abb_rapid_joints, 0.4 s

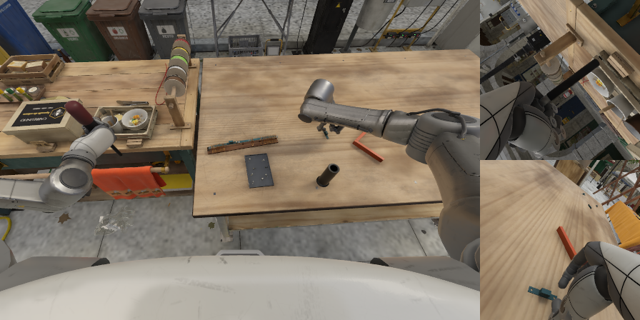R joints 55 45 -75 80 49 -98 144, 672 -379 38, 0 0 -100, -6 -100 0, 8, tips 17 34 121, 18 68 123, 7 47 75, -11 44 67. L joints 61 89 -122 127 -49 -78 51, 520 458 238, 69 71 -9, -71 70 11, 0, tips 23 -67 113, 22 -45 68, 6 -43 69, -11 -40 64. Torso joints 759. Base. Head 0 58. Camera 125 1 683, 53 0 -85, 0 -100 0
T_ROB_R: MoveAbsJ [54.5,44.9,-75.5,79.8,49.0,-98.1,143.8], vmax, fine, tool0;
T_ROB_R: g_MoveTo 7.9;
T_ROB_R: Set_thumb [16.9,33.6,121.5];
T_ROB_R: Set_index [18.2,68.2,122.7];
T_ROB_R: Set_middle [6.8,47.2,74.9];
T_ROB_R: Set_ring [-10.8,44.5,66.6];
T_ROB_L: MoveAbsJ [61.5,89.3,-122.5,126.9,-48.6,-77.6,51.0], vmax, fine, tool0;
T_ROB_L: g_MoveTo 0.0;
T_ROB_L: Set_thumb [23.1,-66.7,113.5];
T_ROB_L: Set_index [22.2,-45.2,68.4];
T_ROB_L: Set_middle [5.9,-42.9,69.2];
T_ROB_L: Set_ring [-10.8,-39.5,63.7];
Set_torso [759.3];
Set_base [0.0,0.0,0.0];
Set_head [0.0,58.1];

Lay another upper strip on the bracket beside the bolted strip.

T_ROB_R: MoveAbsJ [54.6,44.9,-75.5,79.8,49.0,-98.1,143.8], vmax, fine, tool0;
T_ROB_R: g_MoveTo 10.0;
T_ROB_R: Set_thumb [16.9,32.5,122.5];
T_ROB_R: Set_index [18.2,69.3,123.7];
T_ROB_R: Set_middle [6.9,47.6,80.2];
T_ROB_R: Set_ring [-10.8,43.5,71.6];
T_ROB_L: MoveAbsJ [61.6,89.5,-122.5,127.1,-48.5,-77.3,51.1], vmax, fine, tool0;
T_ROB_L: Set_thumb [23.8,-69.8,111.7];
T_ROB_L: Set_index [22.2,-46.1,66.3];
T_ROB_L: Set_middle [5.6,-50.8,65.0];
T_ROB_L: Set_ring [-11.4,-46.7,56.4];
Set_base [0.0,-0.1,0.0];
